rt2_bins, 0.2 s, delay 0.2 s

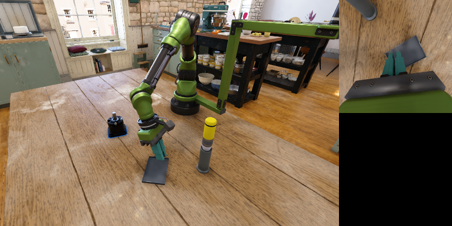R 355 261 49, -13 29 -95, 90 43 1, 8. Camera 601 621 494, -53 -67 -52, -79 61 1

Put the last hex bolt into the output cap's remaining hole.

0 124 96 134 159 138 101 255
